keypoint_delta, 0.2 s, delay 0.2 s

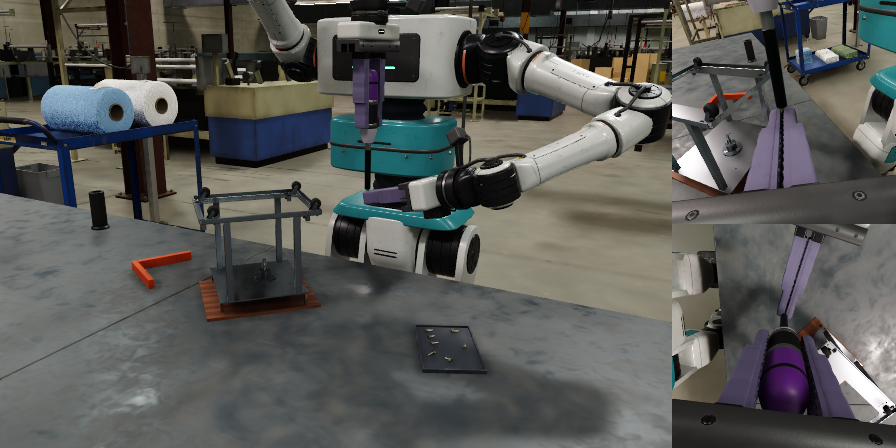R 59 116 1039, 0 100 -1, -60 0 -80, 33. L 67 255 1031, -69 24 68, 70 0 72, 2. Base. Camera 459, 0 29 96, 100 0 0

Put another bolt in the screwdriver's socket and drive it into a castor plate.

R501495500494500492506500508 L503501497510500511489500489 B500500500
